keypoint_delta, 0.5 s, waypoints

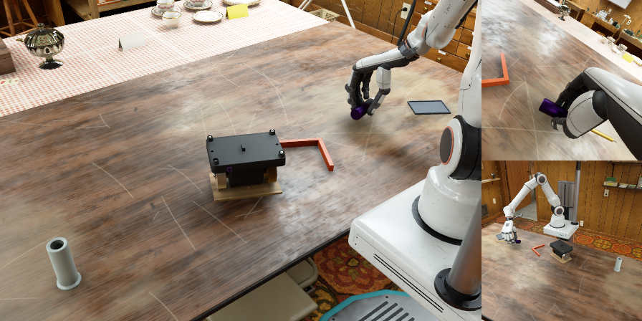R 363 711 1224, -14 98 -17, -78 0 62, 28, tips 20 38 177, 29 87 178, 6 87 178, -18 86 172, -39 83 155. Camera 766, 0 60 80, 100 0 0

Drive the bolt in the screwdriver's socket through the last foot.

R459422480471498509493494491t500537487i500479492m501488495r500494499l500500500
